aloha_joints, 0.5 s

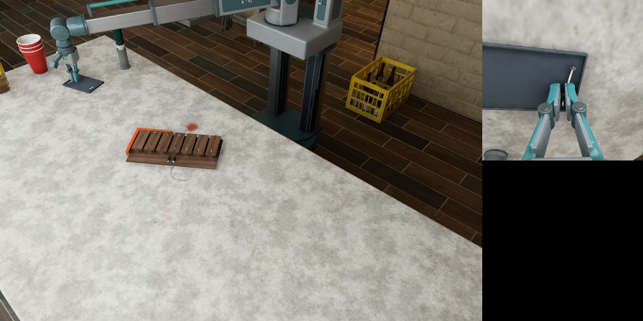R joints 28 88 241 241 -5 -86 124, 878 -463 19, -2 -9 -100, 47 -88 7, 6. Torso joints 555. Base. Camera 1465 1122 936, -52 -51 -68, -70 72 0
[0.489, 1.528, 0.241, 0.241, -0.089, -1.500, 2.166, 0.06, 0.555, 0.000, 0.000, 0.000]

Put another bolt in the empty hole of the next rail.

[0.476, 1.550, 0.229, 0.229, -0.012, -1.506, 2.149, 0.00, 0.555, 0.000, 0.000, 0.000]
